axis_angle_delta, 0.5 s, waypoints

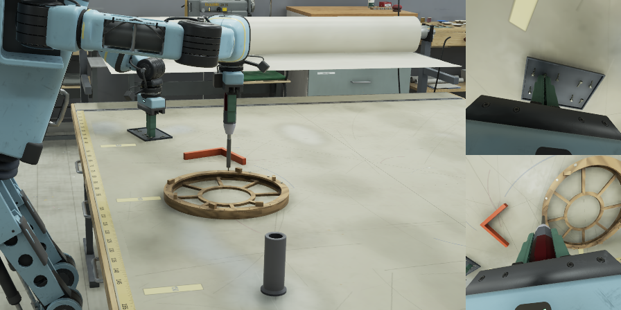R 514 -60 173, 0 0 -100, -9 -100 0, 32. L 376 398 15, 0 0 -100, -27 96 0, 2. Base. Camera 29 -1913 620, 25 93 -28, 97 -25 2

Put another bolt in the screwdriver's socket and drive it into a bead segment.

right position: 0.0 0.0 -0.8; rotation: -0.20 0.96 -0.17 0.1; gripper: 0.0
left position: 0.1 0.0 1.1; rotation: -0.54 0.27 0.79 0.7; gripper: 0.0
